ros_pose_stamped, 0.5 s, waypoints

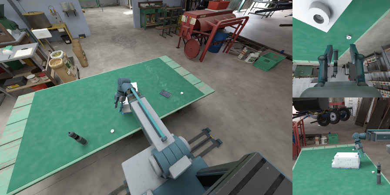R 519 125 154, -19 45 -87, -93 -37 1, 44. Base. Head -28 50. Camera 23 133 806, 57 -31 -76, -47 -88 0
pose: {position: {x: 0.5194, y: 0.1253, z: 0.1544}, orientation: {x: -0.800, y: 0.544, z: 0.212, w: 0.140}}
gripper: {position: 0.0442}
base: {forward: 0.0000, left: 0.0000, turn_left: 0.000}
head: {pan: -0.493, tilt: 0.865}

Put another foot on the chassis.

pose: {position: {x: 0.4321, y: 0.2312, z: 0.0638}, orientation: {x: -0.932, y: 0.256, z: 0.249, w: 0.065}}
